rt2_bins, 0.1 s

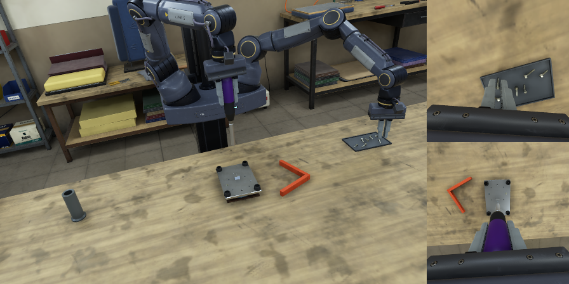R 549 -45 323, 1 0 -100, 0 -100 0, 32. L 519 536 46, 0 0 -100, -41 -91 0, 8. Base. Camera 1398 -246 688, -85 14 -50, 23 97 -12

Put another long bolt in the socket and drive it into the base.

0 128 128 128 128 128 128 255 127 128 126 128 128 129 234 128 128 128
